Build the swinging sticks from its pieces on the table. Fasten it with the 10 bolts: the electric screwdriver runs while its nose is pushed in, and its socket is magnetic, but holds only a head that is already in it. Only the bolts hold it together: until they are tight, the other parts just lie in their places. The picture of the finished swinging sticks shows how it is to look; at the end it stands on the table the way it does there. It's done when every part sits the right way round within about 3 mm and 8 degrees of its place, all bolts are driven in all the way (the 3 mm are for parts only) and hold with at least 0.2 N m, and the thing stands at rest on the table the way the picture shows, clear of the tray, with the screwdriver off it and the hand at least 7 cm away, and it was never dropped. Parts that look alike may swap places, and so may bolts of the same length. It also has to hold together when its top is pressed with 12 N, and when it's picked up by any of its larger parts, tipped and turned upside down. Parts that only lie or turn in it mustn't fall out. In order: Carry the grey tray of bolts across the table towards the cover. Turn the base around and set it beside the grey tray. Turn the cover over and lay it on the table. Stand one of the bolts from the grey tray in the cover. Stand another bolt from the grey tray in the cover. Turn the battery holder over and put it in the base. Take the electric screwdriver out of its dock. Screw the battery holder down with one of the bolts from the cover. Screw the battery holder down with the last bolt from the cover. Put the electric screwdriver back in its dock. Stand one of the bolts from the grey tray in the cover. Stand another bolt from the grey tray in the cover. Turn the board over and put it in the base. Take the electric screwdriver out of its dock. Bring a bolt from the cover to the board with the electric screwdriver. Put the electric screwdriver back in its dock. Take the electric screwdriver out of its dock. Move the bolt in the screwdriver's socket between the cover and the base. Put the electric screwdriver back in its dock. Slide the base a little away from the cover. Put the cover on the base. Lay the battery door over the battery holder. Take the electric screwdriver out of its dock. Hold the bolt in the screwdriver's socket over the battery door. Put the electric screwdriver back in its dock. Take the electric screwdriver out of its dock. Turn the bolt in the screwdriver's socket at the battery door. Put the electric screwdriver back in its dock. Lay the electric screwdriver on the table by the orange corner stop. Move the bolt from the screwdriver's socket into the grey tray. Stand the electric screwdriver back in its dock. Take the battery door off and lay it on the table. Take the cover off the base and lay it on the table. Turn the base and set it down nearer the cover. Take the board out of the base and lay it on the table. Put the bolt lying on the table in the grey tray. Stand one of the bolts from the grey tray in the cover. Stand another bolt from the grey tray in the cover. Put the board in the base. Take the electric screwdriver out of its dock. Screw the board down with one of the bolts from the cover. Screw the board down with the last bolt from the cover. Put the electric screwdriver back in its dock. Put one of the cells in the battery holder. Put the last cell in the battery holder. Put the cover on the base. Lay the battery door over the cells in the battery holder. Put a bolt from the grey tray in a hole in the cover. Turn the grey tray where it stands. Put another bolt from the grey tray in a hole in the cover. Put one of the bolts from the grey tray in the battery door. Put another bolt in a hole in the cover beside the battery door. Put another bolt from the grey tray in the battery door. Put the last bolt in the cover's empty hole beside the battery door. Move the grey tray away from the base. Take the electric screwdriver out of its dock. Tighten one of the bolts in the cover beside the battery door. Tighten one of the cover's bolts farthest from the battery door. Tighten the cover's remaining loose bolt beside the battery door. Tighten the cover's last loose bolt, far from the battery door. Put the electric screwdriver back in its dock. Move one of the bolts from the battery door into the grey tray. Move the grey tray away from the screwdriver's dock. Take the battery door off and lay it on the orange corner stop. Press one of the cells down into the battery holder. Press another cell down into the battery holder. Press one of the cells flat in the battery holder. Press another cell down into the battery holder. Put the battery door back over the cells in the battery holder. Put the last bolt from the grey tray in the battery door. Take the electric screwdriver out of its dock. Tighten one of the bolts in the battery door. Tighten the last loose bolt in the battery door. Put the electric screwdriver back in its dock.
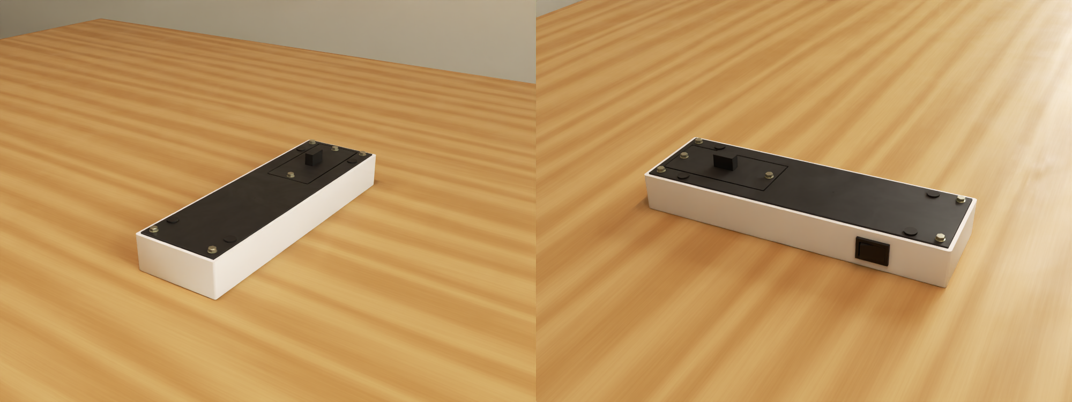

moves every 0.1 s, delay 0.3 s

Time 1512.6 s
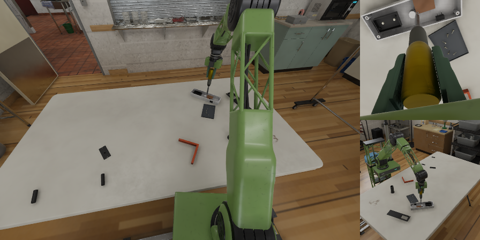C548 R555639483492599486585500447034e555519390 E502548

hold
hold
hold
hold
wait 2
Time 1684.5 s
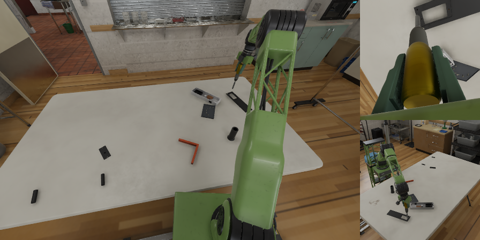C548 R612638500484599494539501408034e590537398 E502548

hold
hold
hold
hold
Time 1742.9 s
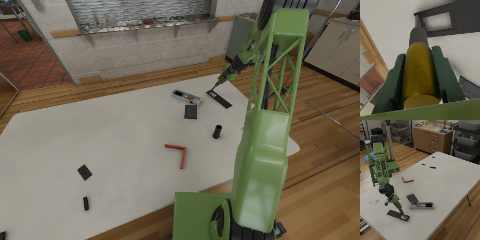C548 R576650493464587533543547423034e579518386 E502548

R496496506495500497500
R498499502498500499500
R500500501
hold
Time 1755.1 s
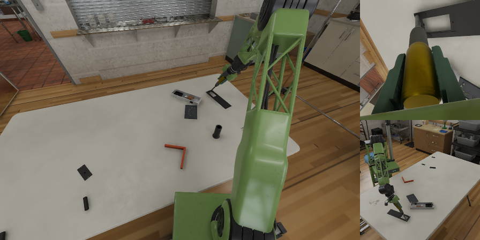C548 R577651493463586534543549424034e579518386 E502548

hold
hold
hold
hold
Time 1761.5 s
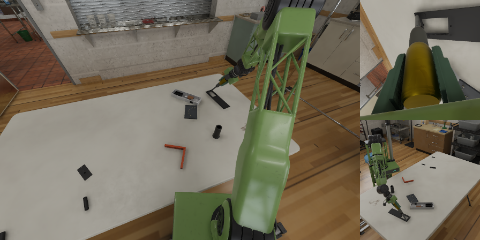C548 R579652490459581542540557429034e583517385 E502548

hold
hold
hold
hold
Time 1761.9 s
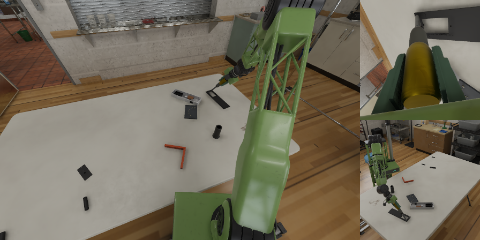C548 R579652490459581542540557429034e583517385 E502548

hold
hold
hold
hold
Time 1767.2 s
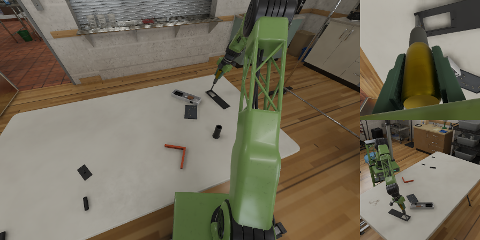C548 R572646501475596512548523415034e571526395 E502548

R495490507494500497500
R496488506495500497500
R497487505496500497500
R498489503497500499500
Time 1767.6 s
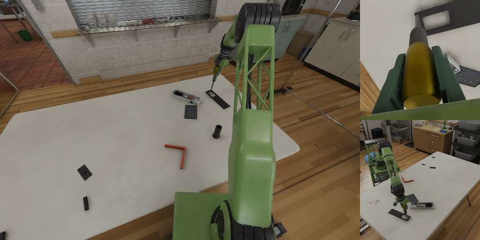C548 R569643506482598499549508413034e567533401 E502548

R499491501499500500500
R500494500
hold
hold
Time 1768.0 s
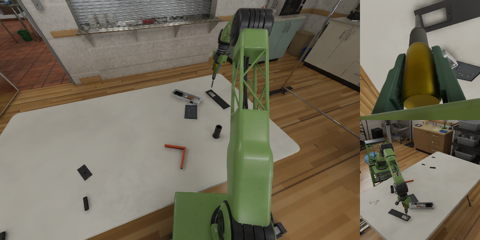C548 R568638508485599493549501413034e565536403 E502548

R500499500
hold
hold
hold
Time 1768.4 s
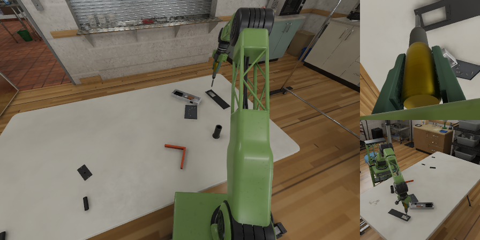C548 R568637508485599493549501413034e564536403 E502548

hold
hold
hold
hold
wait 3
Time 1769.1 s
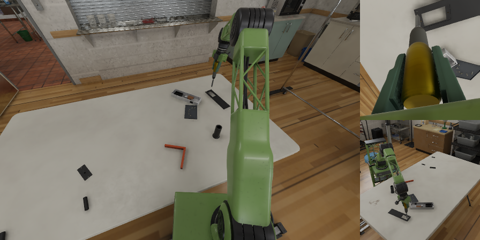C548 R568637508485599493549501413034e564536403 E502548

hold
hold
hold
hold
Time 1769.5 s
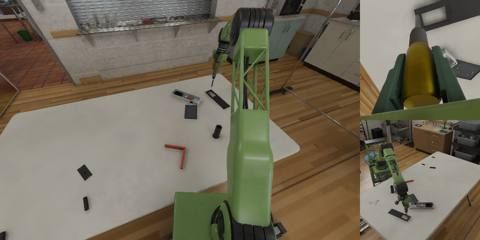C548 R568637508485599493549501413034e564536403 E502548

hold
hold
hold
hold
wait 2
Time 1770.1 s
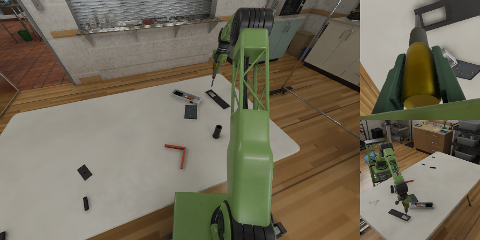C548 R568637508485599493549501413034e564536403 E502548

hold
hold
hold
hold
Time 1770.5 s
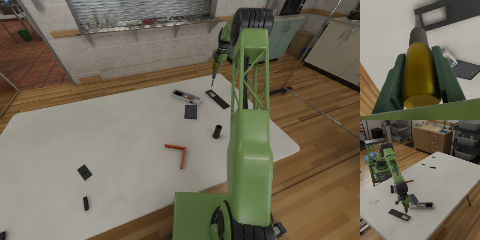C548 R568637508485599493549501413034e564536403 E502548

hold
hold
hold
hold
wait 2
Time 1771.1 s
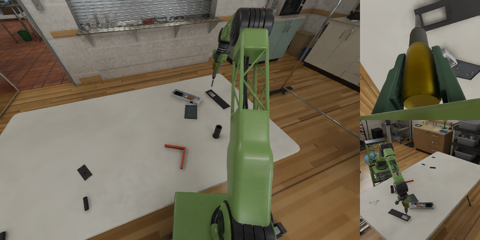C548 R568637508485599493549501413034e564536403 E502548

hold
hold
hold
hold
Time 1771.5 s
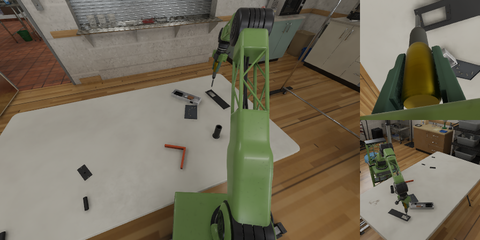C548 R568637508485599493549501413034e564536403 E502548

hold
hold
hold
hold
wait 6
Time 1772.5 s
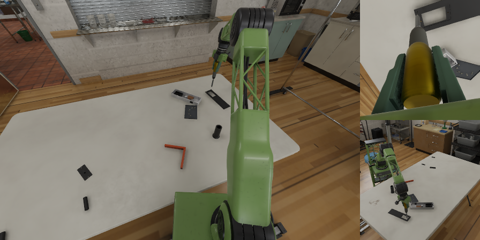C548 R568637508485599493549501413034e564536403 E502548

hold
hold
hold
hold
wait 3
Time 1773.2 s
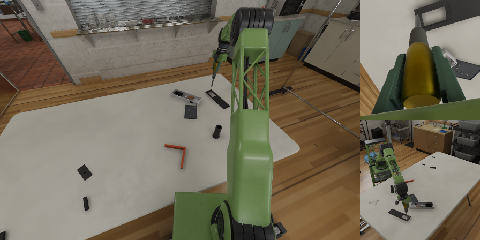C548 R568637508485599493549501413034e564536403 E502548

hold
hold
hold
hold
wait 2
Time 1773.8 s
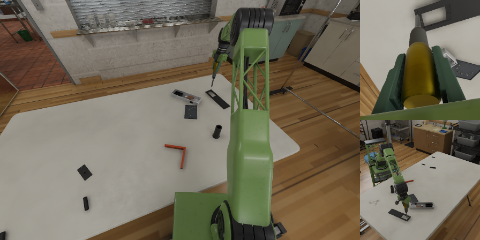C548 R568637508485599493549501413034e564536403 E502548

hold
hold
hold
hold
hold
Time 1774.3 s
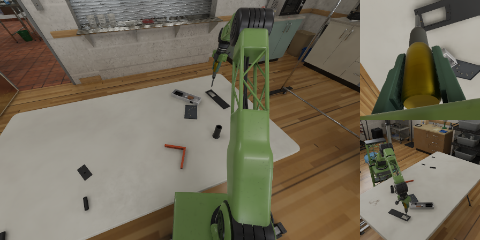C548 R568637508485599493549501413034e564536403 E502548

hold
hold
hold
hold
hold
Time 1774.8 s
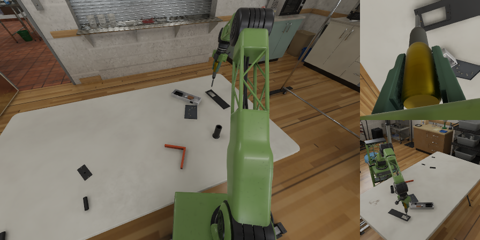C548 R568637508485599493549501413034e564536403 E502548

hold
hold
hold
hold
hold
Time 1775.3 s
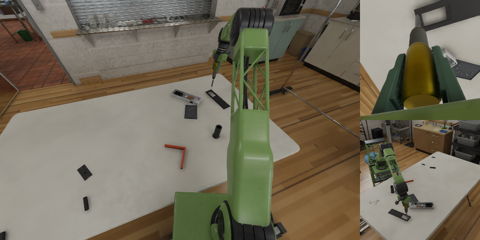C548 R568637508485599493549501413034e564536403 E502548

hold
hold
hold
hold
hold
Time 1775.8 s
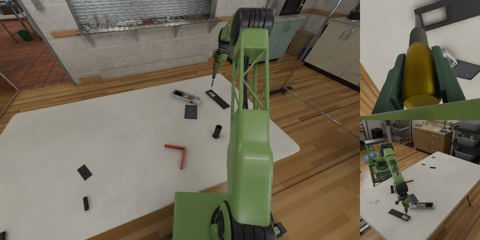C548 R568637508485599493549501413034e564536403 E502548

hold
hold
hold
hold
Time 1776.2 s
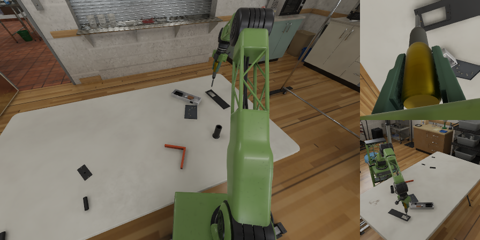C548 R568637508485599493549501413034e564536403 E502548

hold
hold
hold
hold
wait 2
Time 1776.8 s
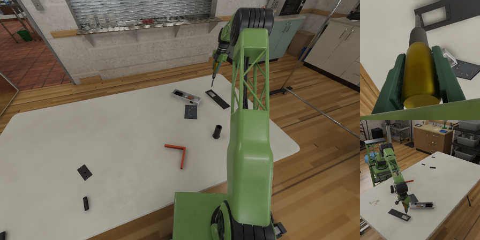C548 R568637508485599493549501413034e564536403 E502548

hold
hold
hold
hold
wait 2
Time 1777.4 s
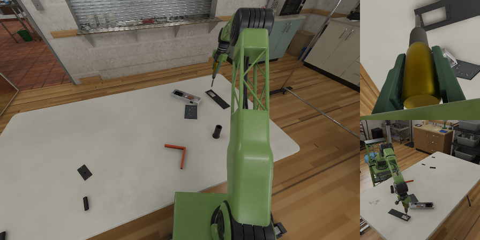C548 R568637508485599493549501413034e564536403 E502548

hold
hold
hold
hold
hold
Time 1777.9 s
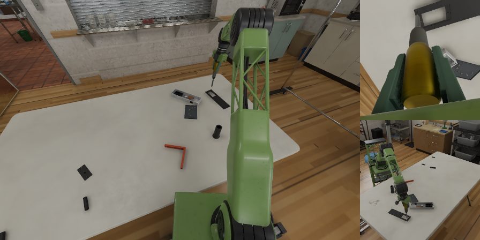C548 R568637508485599493549501413034e564536403 E502548

hold
hold
hold
hold
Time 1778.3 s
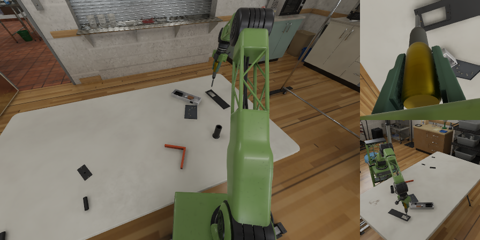C548 R568637508485599493549501413034e564536403 E502548

hold
hold
hold
hold
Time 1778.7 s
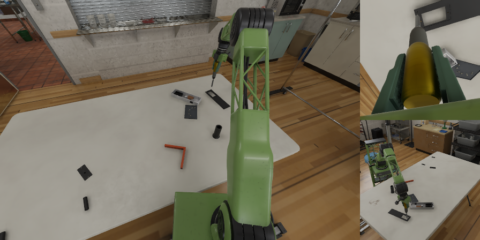C548 R568637508485599493549501413034e564536403 E502548

hold
hold
hold
hold
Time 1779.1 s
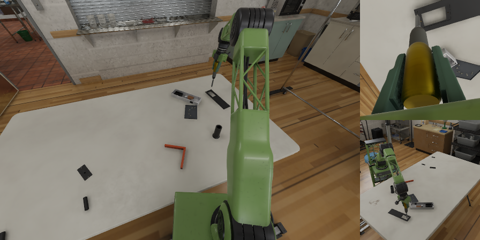C548 R568637508485599493549501413034e564536403 E502548

hold
hold
hold
hold
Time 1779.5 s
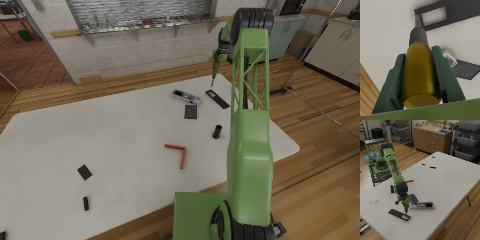C548 R568637508485599493549501413034e564536403 E502548

hold
hold
hold
hold
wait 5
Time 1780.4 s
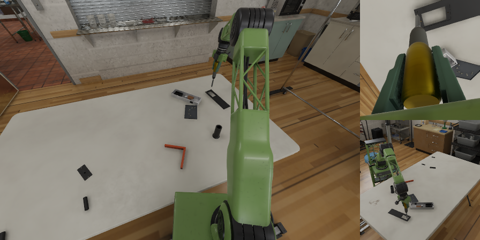C548 R568637508485599493549501413034e564536403 E502548

hold
hold
hold
hold
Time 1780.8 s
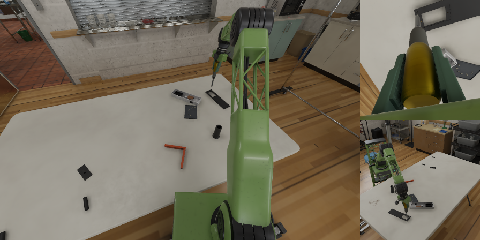C548 R568637508485599493549501413034e564536403 E502548

hold
hold
hold
R500498497500498500500
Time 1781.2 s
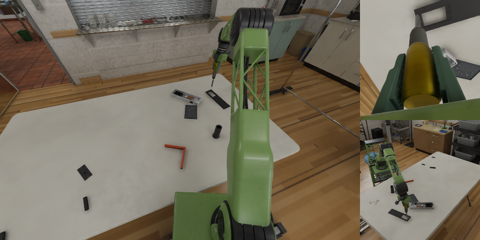C548 R568637508485599493549501413034e564536403 E502548

R498496486501493500500
R497494474502487499500
R497491461502480499500
R497490453502476499500
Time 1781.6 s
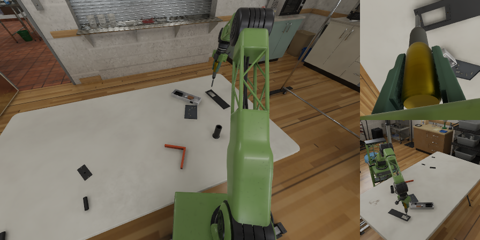C548 R568637507485599493550501414034e564535403 E502548

R498489450502474499500
R497489450502473499500
R496489449501473498500
R495487448501473498500
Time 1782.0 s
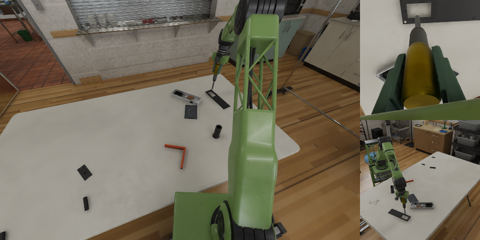C548 R567635491489599493572503431034e562521391 E502548

R496488449501473499500
R498491449500473499500
R498490449500473499500
R497489449500473498500
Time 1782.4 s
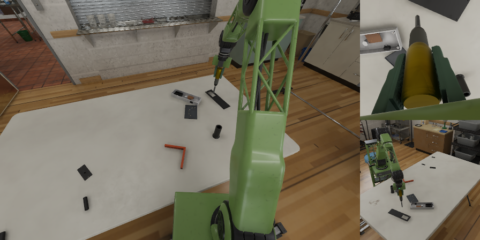C548 R565630468495600493594503467034e559504375 E502548

R498489449500473498500
R498491449499474499500
R500491448499474499500
R499490448499473498500
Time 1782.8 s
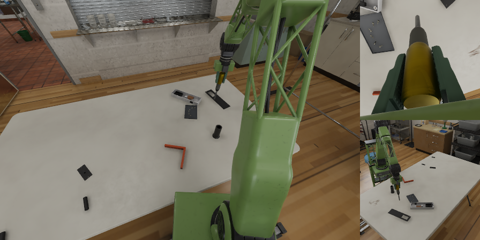C548 R564627445500600493600500508034e557491358 E502548

R498490449498473498500
R496490449497473498500
R496490449497473498500
R496489450498474499500
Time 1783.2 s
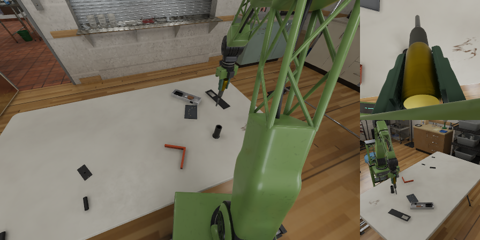C548 R564623422505600495588498548034e555480341 E502548

R496489454498476499500
R496489459497479499500
R497492470497484499500
R500495480498489499500
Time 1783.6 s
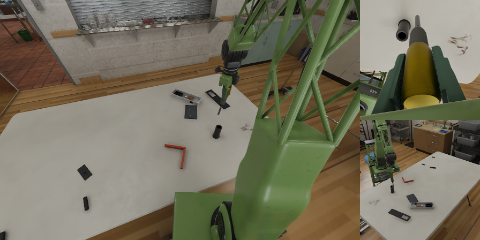C548 R562619399511599495561497579034e552472322 E502548

R500497490
R500498495500498500500
hold
hold
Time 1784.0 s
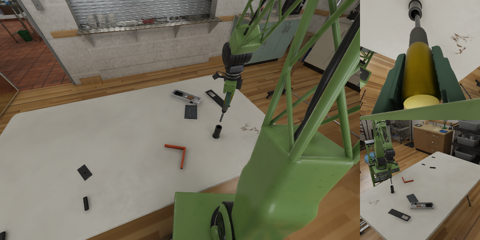C548 R561616385514599495538499592034e551468310 E502548

hold
hold
hold
hold
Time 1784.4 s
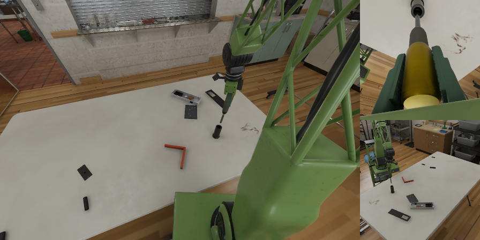C548 R561616383514599495537499593034e551467308 E502548

hold
hold
hold
hold
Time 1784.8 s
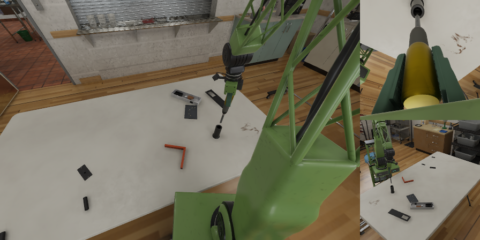C548 R561616383514599495537499593034e551467309 E502548

hold
hold
hold
hold
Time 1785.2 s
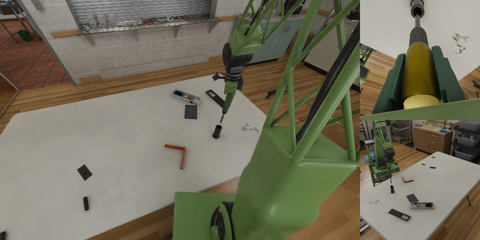C548 R561616383514599495537499593034e551467309 E502548

hold
hold
hold
hold
